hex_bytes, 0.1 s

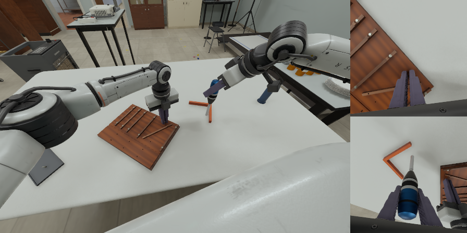R 148 308 393, -35 84 42, -78 0 -63, 37. L -53 461 358, -1 100 -1, 89 1 46, 6. Base. Head -20 50. Camera 495, 0 77 64, 100 0 0

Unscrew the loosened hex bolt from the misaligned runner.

800800800800800800C918008008008027FB556FFF800800800800800
